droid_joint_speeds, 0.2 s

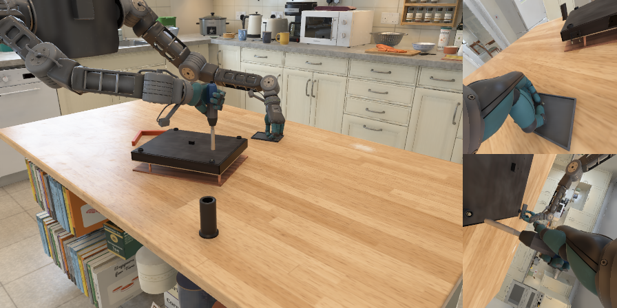R joints 64 3 -47 35 -65 59 18, 741 59 234, 72 62 -32, -66 75 -3, 0, tips 65 96 78, 21 33 76, 5 29 62, -11 31 64. L joints 28 32 -1 52 65 -67 -57, 596 452 -1, -4 -13 -99, -86 51 -3, 2, tips 18 -35 106, 18 -59 108, 6 -43 74, -10 -40 66. Torso joints 361. Base. Camera 1432 -708 521, -62 69 -38, 75 67 -1

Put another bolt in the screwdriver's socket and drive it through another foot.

[0.00, 0.00, 0.00, 0.01, 0.00, 0.00, 0.00, 1.00, 0.000, 0.000, 0.000, 0.000, 0.000, 0.000, 0.000, 0.000, 0.000, 0.000, 0.000, 0.000, 0.01, -0.01, 0.00, -0.03, 0.00, 0.02, -0.03, 1.00, 0.001, -0.012, -0.007, 0.003, 0.013, -0.007, 0.000, 0.000, 0.000, 0.000, -0.002, -0.005, 0.000, 0.000, 0.000, 0.00]
